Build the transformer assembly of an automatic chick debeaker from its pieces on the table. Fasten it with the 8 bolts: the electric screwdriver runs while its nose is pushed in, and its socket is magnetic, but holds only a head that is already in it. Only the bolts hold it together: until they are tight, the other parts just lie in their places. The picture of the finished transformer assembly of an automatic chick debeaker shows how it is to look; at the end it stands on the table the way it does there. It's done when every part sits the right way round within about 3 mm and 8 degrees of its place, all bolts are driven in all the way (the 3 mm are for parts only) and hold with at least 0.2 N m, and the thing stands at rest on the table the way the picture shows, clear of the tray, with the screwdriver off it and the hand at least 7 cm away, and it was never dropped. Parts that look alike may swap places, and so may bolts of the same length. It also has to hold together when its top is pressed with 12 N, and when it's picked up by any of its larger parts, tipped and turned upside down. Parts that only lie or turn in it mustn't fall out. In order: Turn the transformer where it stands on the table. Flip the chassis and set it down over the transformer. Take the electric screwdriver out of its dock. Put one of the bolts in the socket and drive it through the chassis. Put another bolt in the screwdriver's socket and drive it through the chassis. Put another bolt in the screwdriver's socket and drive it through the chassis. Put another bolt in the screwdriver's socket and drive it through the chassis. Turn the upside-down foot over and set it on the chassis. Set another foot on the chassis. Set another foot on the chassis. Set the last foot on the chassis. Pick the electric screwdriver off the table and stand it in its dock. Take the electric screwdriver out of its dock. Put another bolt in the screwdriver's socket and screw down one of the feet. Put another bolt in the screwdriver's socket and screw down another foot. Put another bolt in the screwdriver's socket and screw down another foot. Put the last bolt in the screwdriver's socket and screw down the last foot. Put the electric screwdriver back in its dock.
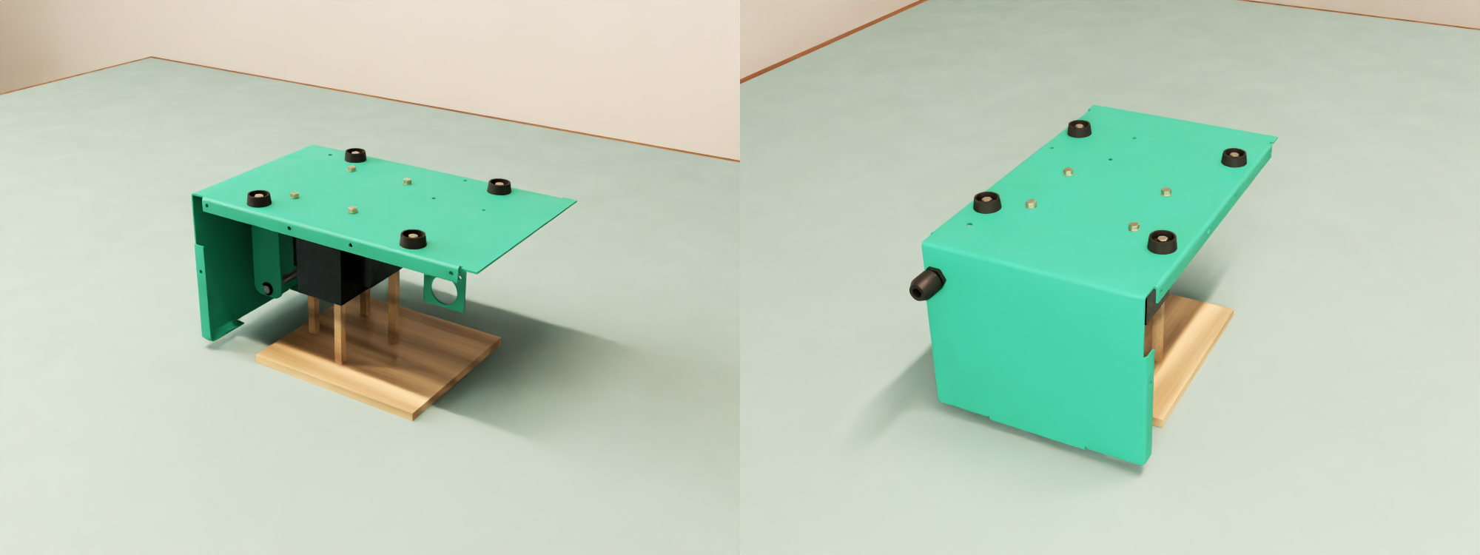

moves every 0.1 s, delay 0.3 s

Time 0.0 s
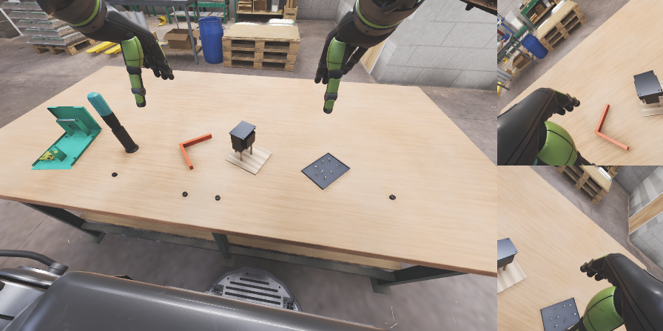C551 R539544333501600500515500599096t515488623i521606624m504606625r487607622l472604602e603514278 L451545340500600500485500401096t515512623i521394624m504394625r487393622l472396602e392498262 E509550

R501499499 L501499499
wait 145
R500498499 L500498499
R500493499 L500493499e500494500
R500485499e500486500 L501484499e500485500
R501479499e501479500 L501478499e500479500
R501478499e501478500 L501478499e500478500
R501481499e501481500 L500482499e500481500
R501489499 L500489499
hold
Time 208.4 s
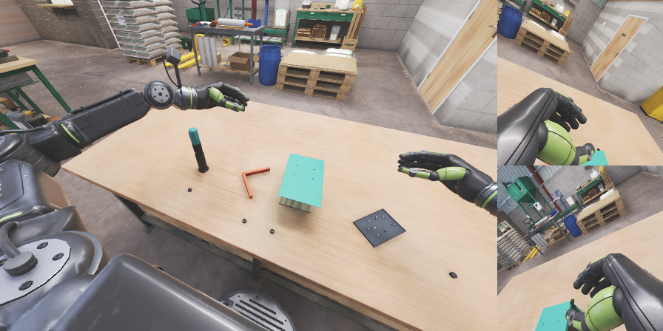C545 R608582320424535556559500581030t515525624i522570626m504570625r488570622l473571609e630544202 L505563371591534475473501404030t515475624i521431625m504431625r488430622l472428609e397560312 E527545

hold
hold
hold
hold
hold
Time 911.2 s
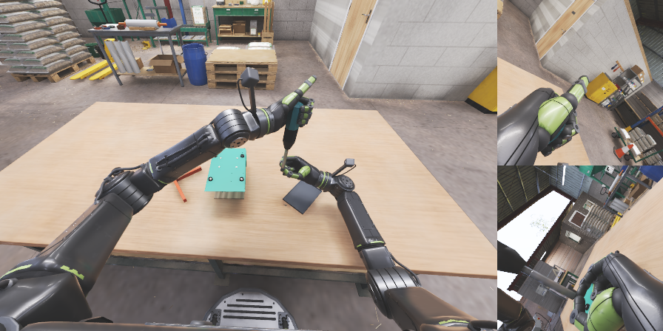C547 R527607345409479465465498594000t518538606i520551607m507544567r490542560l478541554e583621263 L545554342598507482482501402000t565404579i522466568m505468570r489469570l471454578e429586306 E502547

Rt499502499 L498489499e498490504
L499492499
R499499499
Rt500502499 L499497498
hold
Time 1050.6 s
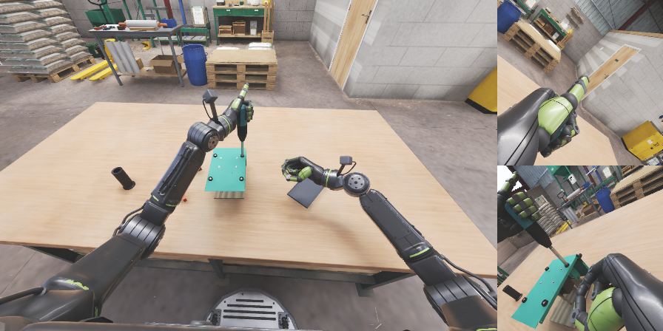C547 R529614346406531491491500600000t518539606i520550607m507544567r490542559l478541554e606610257 L510572380596509528528502404000t565404579i523467566m505469569r489470568l472455578e433610291 E502547

R535477492501504491500 L499494499
R539475491501504491500 L499490499
R540475490500505490500 L498484498
R541476489500505489500e526461482 L498480497
R541478489500504490500 L499483498e496490508
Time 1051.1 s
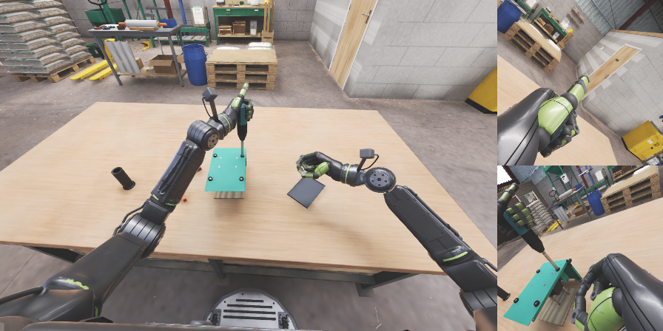C547 R542606343409542496496500600000t518539606i520550607m507544567r490542559l478541554e617600252 L510571380596509528528501404000t565404579i523467566m505469569r489470568l472455578e434609291 E502547

R541480490500504490500 L499486499
R542482490499505489500 L499490499
R539485490499505490500 L499493499
R529489491500504493500 L499496498
R522492493500503494500
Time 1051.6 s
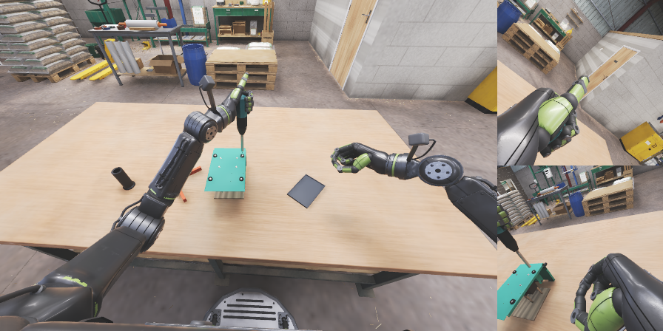C547 R565595339419559504505500600000t518539606i520550607m507544567r490542559l478541554e630579242 L510564380596508528528502404000t565404579i523467566m505469569r489470568l472455578e433606294 E502547

R519493494499502494500e502487492
R522493494499502494500
R533492492499504492500
R540491490499505490500
R538492489498504491500
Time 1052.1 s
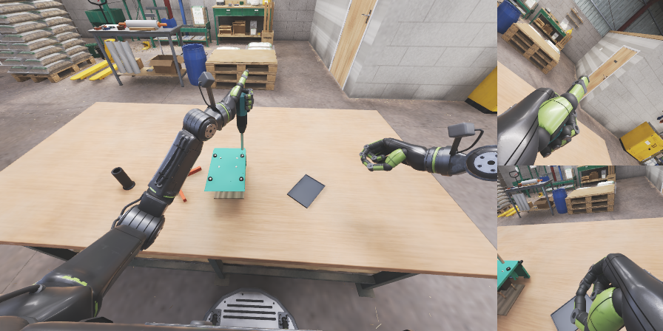C547 R582590335429570509512500599000t518539606i520550607m507544567r490542559l478541554e634561234 L510562380596508528528502404000t565404579i523467566m505469569r489470568l472455578e433605294 E502547

R530493491498503492500
R521495494499503494500
R512497496499502496500
R505498497
L499498499
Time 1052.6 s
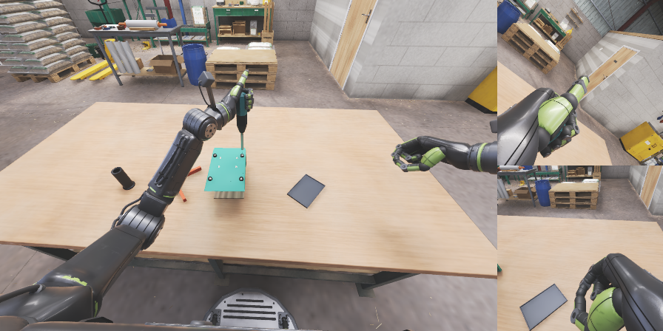C547 R601587331441580512520500598000t518539606i520550607m507544567r490542559l478541554e632571229 L510562380596508528528502404000t565404579i523467566m505469569r489470568l472455578e433605295 E502547

R499498499
hold
hold
hold
E504500
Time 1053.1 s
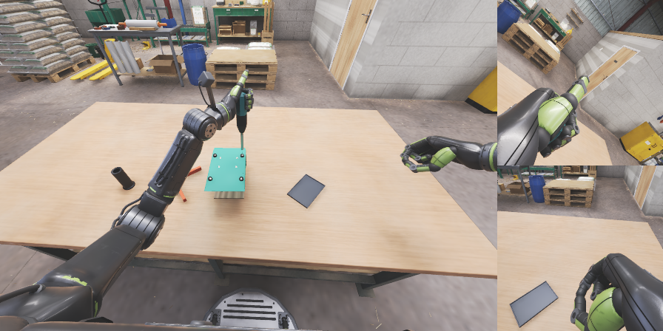C547 R605586330444582512521500598000t518539606i520550607m507544567r490542559l478541554e632572229 L510562380596508528528501404000t565404579i523467566m505469569r489470568l472455578e433605295 E502547

E522496
E553489
E587482
E614477
E628474
E626474
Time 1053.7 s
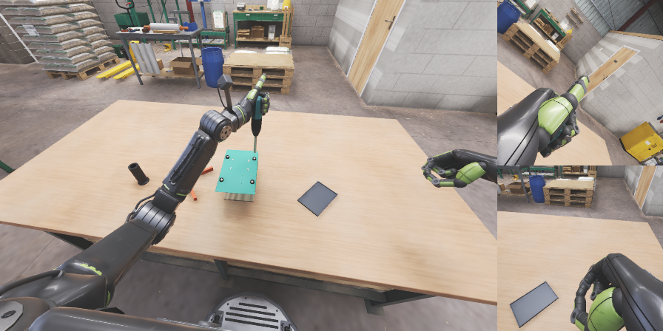C546 R617587316446582519534500594000t518540606i520550607m507544567r490542559l478541554e631572211 L529563377599508515515502401000t565404579i523467566m505469569r489470568l472455578e442606302 E509545

E609478
E577484
hold
hold
hold
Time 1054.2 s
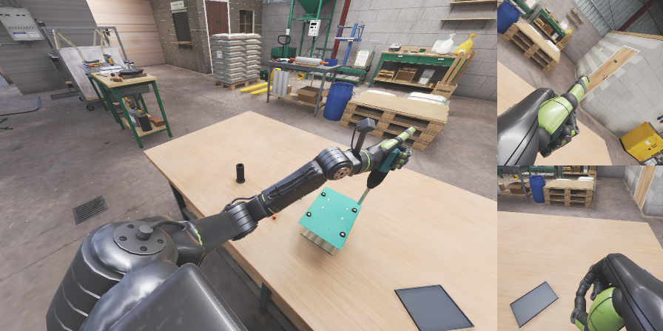C538 R646590229468582548583500556000t518539606i520550607m507544567r490542559l478541554e595575136 L612565330588508454453502412000t565404579i523467566m505469569r489470568l472455578e497609322 E546538

hold
hold
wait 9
L496498503
L492498507500498500500
L486497514500496500500e489501506
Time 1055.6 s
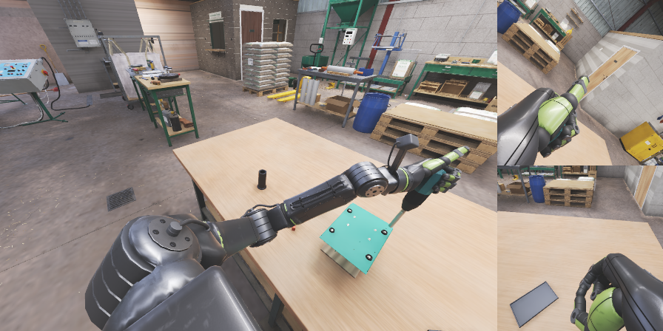C537 R645590214473582551588500547000t518539606i520550607m507544567r490542559l478541554e585576127 L622566318583508445445502417000t565404579i523467566m505469569r489470568l472455578e507609321 E552537

L480497521501495501500
L473497528501494501500
L469497531501493500500
L468496533500492500500
L468497534500491501500
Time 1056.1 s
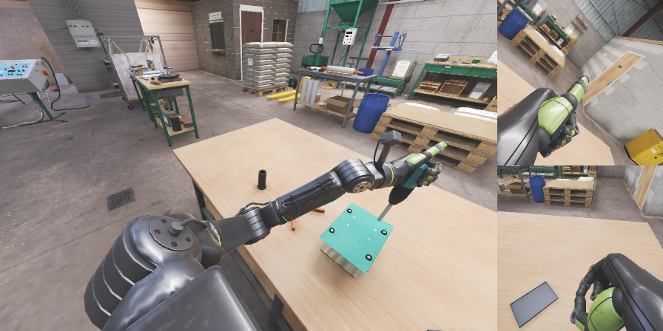C537 R645590214473582551588500547000t518540606i520550607m507544567r490542559l478541554e585576127 L615566326586508450450502413000t565404579i523467566m505469569r489470568l472455578e502610324 E552537

L467497534501491501500
L467496534501492500500e474500509
L467496534500492500500
L466496535500491500500
L466498536500491501500e474497508
